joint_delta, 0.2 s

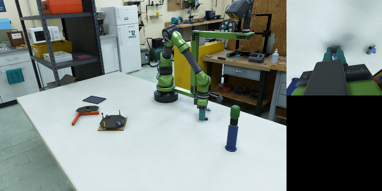R joints -51 32 32 118 -39 43 152, 73 358 14, 0 0 -100, -87 -49 0, 20. Camera 946 965 590, -56 -73 -38, -77 63 -6

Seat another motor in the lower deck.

R500500500500500500500480
